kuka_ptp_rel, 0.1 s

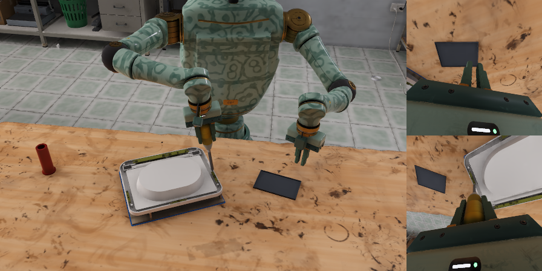R joints 103 34 -94 98 129 -97 87, 501 -118 202, -4 15 -99, 8 -99 -15, 33. L joints 63 29 -49 92 112 -140 60, 532 189 122, 0 0 -100, 64 77 0, 11. Torso joints 283. Base. Camera 1461 -178 937, -80 4 -60, 5 100 0

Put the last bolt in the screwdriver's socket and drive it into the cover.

R: GRIP(0.0)
